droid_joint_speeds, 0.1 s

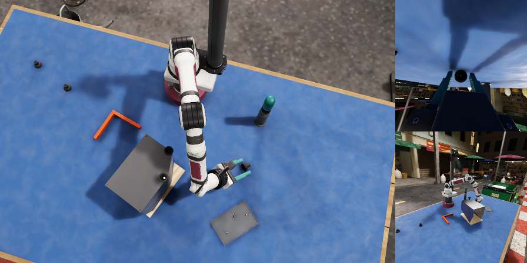R joints -24 61 92 31 76 6, 258 303 17, -56 53 -64, -68 -73 -1, 42. Camera 560 228 1307, -29 -10 -95, -29 96 -1

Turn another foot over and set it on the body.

[0.00, 0.00, 0.00, 0.00, 0.00, 0.00, 0.56]
